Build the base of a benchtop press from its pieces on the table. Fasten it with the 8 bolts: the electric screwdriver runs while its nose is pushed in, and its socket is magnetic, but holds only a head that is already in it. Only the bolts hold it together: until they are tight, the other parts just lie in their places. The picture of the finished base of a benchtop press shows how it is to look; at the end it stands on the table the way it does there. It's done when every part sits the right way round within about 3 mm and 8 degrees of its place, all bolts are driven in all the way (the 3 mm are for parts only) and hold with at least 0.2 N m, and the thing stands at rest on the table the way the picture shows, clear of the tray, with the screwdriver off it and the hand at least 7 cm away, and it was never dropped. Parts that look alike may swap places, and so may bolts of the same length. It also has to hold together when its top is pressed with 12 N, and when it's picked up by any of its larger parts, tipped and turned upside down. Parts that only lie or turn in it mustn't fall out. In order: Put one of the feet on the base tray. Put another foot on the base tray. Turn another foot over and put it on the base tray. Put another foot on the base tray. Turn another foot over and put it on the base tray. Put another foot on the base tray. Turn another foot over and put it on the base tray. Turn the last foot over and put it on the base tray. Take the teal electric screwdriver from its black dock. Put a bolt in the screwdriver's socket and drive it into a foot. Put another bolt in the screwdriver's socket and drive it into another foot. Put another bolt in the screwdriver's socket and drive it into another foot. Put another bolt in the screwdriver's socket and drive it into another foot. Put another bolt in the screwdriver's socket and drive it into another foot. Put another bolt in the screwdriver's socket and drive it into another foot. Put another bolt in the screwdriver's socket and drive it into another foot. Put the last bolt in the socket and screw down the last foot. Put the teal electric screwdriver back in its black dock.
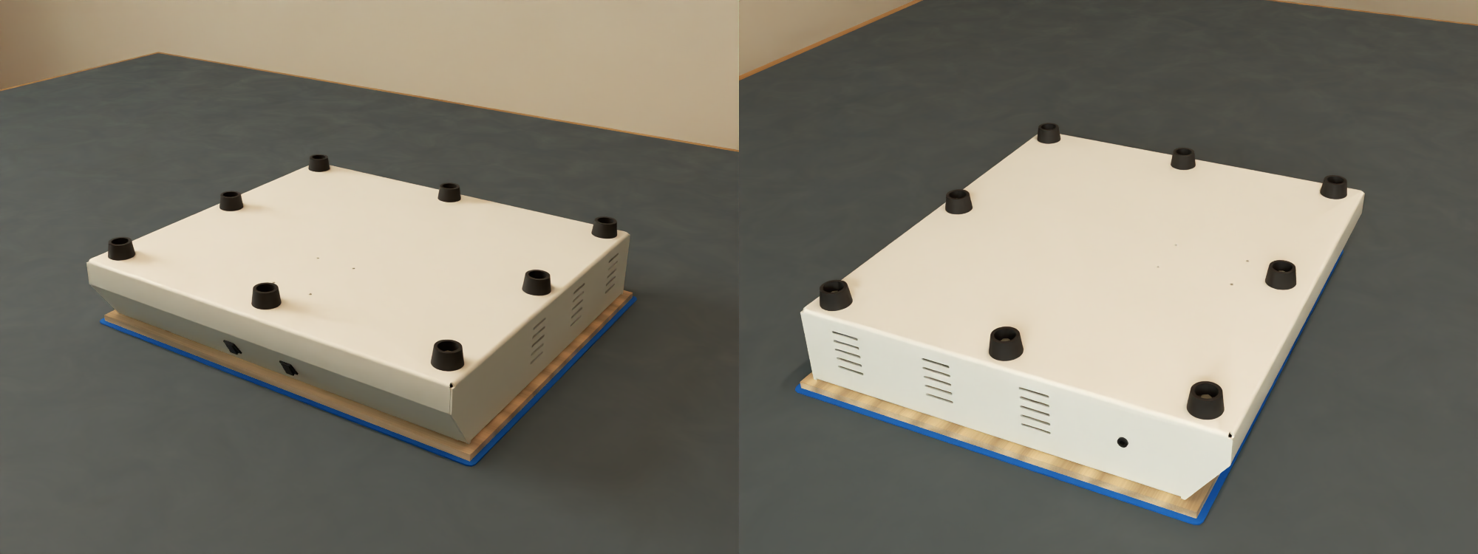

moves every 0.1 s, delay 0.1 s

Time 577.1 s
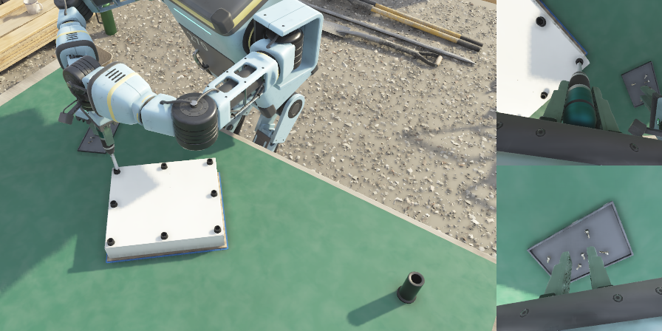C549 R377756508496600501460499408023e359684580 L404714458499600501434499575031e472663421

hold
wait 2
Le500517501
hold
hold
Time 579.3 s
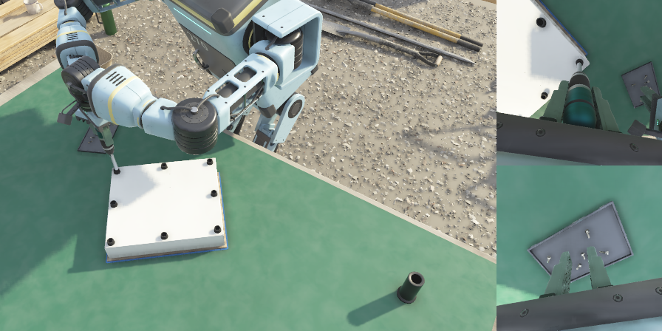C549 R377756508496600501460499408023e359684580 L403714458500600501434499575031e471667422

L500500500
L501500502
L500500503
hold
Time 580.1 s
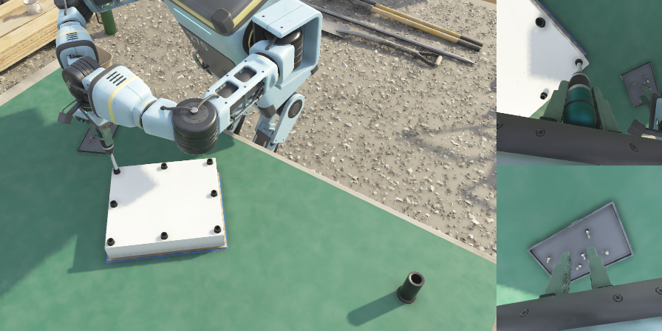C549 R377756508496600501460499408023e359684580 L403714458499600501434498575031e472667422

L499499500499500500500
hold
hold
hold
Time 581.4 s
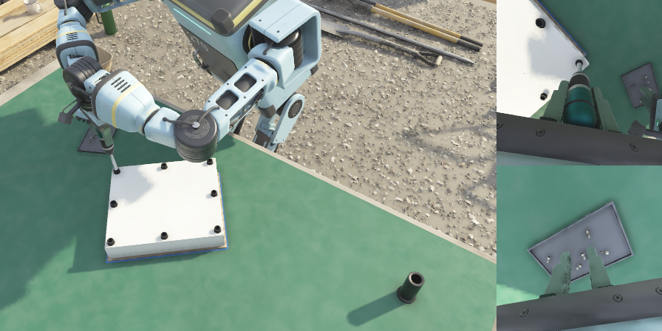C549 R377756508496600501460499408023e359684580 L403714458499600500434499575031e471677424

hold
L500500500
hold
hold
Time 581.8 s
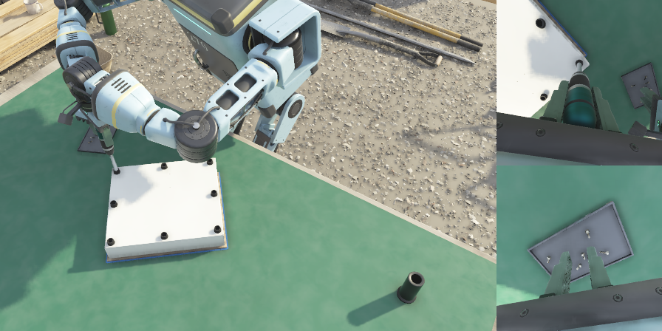C549 R377756508496600501460499408023e359684580 L403715458499600501434499575031e471677424

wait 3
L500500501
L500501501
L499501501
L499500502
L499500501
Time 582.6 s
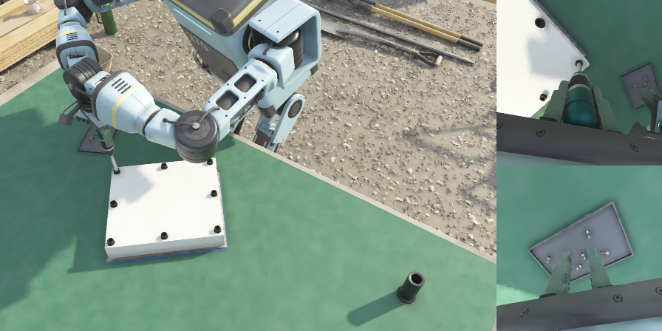C549 R377756508496600501460499408023e359684580 L403716458499600500434499575031e471677424

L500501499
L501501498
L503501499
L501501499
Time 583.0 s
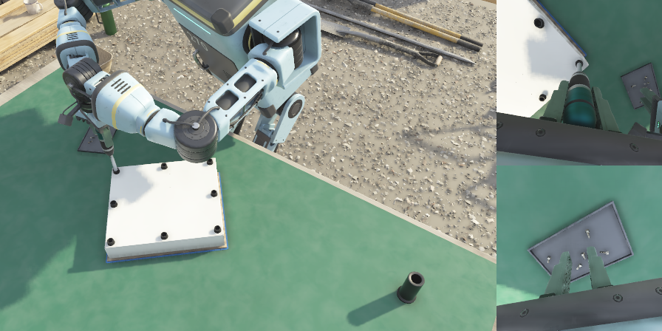C549 R377756508496600501460499408023e359684580 L403716458499600501434499575031e471678424

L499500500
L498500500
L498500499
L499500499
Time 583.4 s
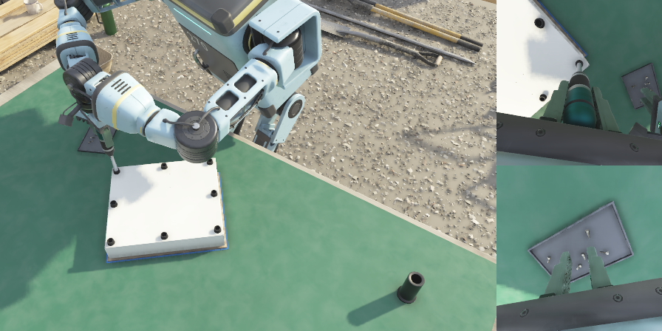C549 R377756508496600501460499408023e359684580 L403716458500600501434499575031e471678424

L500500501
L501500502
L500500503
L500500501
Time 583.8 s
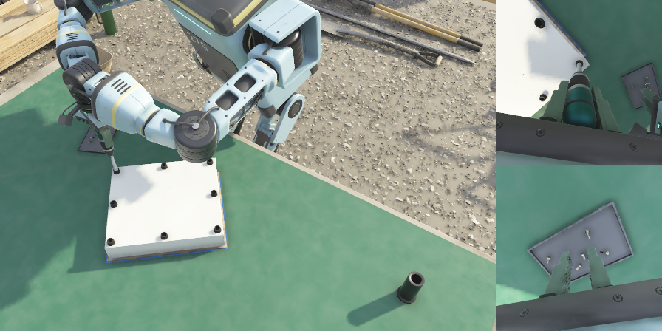C549 R377756508496600501460499408023e359684580 L403716458499600500434499575031e471678424

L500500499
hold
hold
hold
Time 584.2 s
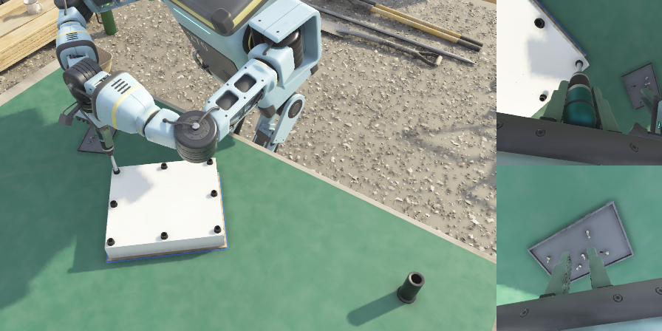C549 R377756508496600501460499408023e359684580 L403716458499600500434499575031e471678424

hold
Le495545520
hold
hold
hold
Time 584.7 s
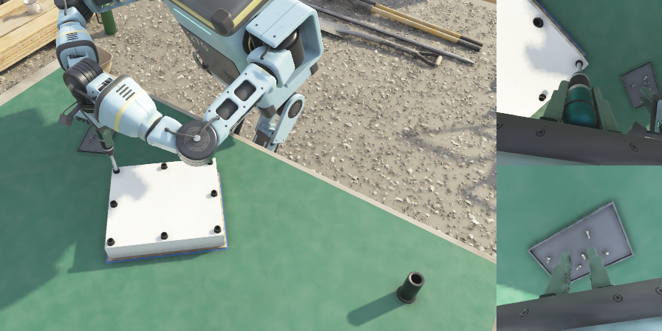C549 R377756508496600501460499408023e359684580 L403716458499600501434499575031e470689429

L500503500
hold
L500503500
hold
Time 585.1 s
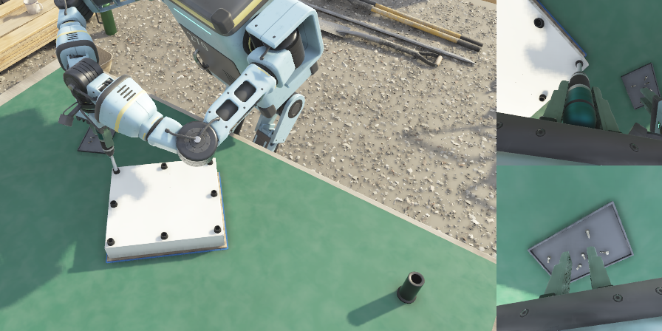C549 R377756508496600501460499408023e359684580 L403716458499600501434499575031e470689429

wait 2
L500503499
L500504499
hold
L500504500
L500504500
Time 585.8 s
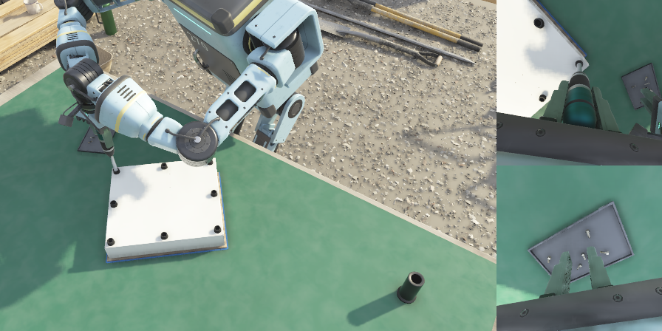C549 R377756508496600501460499408023e359684580 L403716458499600500434499575031e470689429

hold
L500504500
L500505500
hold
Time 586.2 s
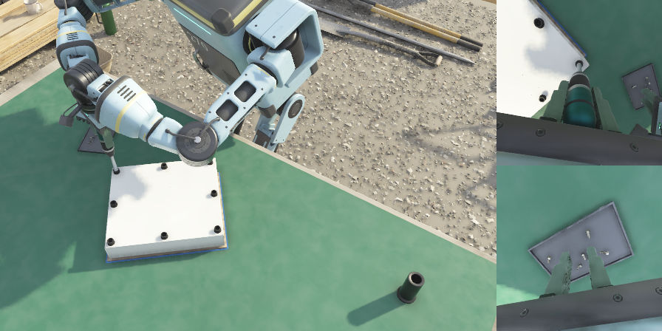C549 R377756508496600501460499408023e359684580 L403717458499600500434499575031e470690429

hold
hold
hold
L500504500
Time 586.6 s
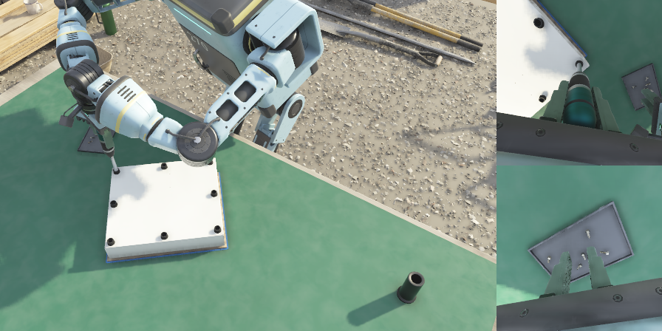C549 R377756508496600501460499408023e359684580 L403717458499600500434499575031e470690429

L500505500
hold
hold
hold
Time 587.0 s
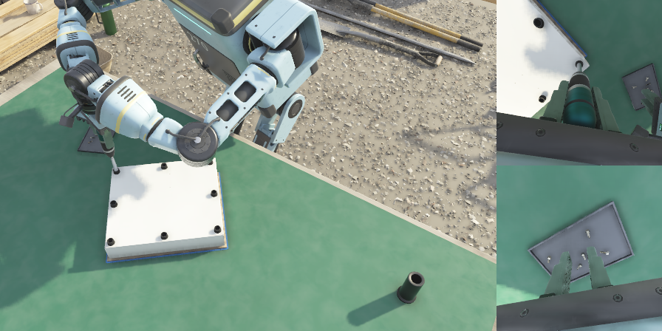C549 R377756508496600501460499408023e359684580 L403717458499600500434499575031e470690429

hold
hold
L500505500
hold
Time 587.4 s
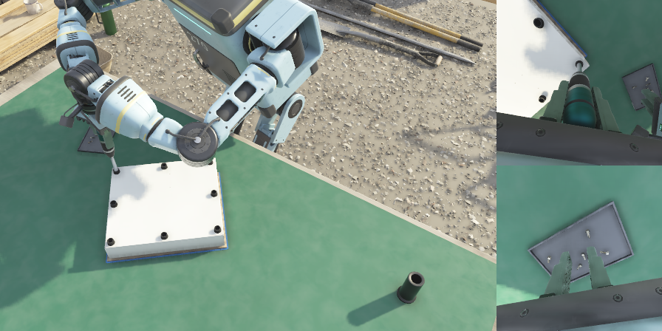C549 R377756508496600501460499408023e359684580 L403717458499600500434499575031e470690429

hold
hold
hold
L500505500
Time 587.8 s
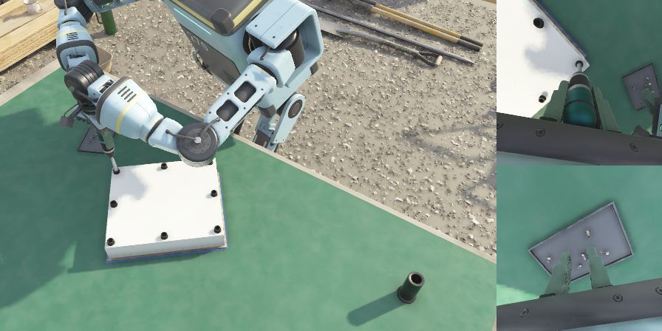C549 R377756508496600501460499408023e359684580 L403717458499600500434499575031e470690429

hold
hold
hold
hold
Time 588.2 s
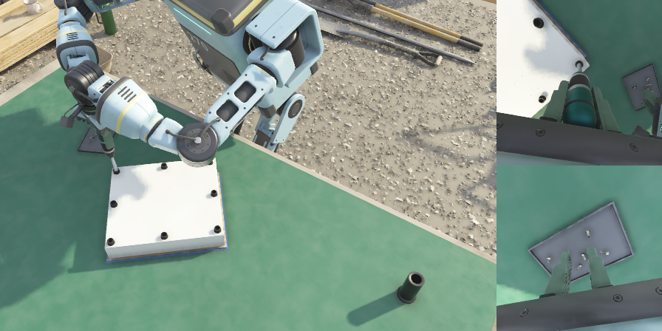C549 R377756508496600501460499408023e359684580 L403718458499600500434499575031e470690429

hold
L500505500
hold
hold
